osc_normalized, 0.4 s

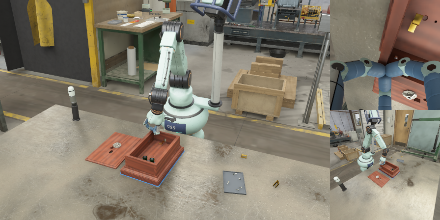R 336 -5 99, -25 -23 -94, 93 -32 -17, 0, tips 0 -8 132, 7 4 133, -7 4 133. Base. Camera 1561 565 907, -82 -34 -45, -39 92 2

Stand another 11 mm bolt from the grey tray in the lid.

[0.042, -0.033, 0.144, 0.000, 0.000, 0.000, 1.00, 0.000, 0.000, 0.000, 0.000, 0.000, 0.000, 0.000, 0.000, 0.000, 0.000, 0.000, 0.000]
